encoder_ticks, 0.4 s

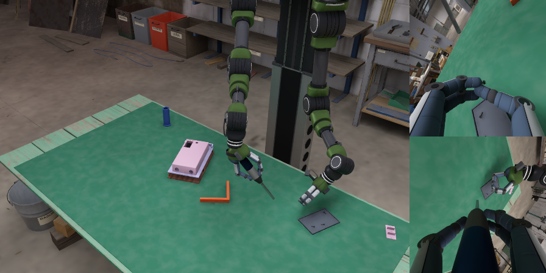R joints -37 51 35 -3 -74 -94, 595 262 235, -26 56 -78, -62 52 58, 26, tips 0 -25 145, 12 18 146, -12 19 146. L joints 51 -3 81 32 -86 -49, 463 415 79, 87 -21 -45, -50 -41 -76, 0, tips 0 3 128, 12 -3 130, -12 -3 130. Torso joints 735. Base. Camera 1633 965 1231, -61 -57 -55, -68 73 -1
1631,2634,2443,2019,1211,984,26,0,-25,145,12,18,146,-12,19,146,2623,2018,2972,2418,1066,1494,0,0,3,128,12,-3,130,-12,-3,130,735,0,0,2048

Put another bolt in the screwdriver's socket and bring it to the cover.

1631,2633,2446,2019,1209,984,11,0,-5,138,12,-2,138,-12,3,141,2607,2018,2981,2472,1023,1651,0,0,1,127,12,0,128,-12,1,128,735,0,0,2048
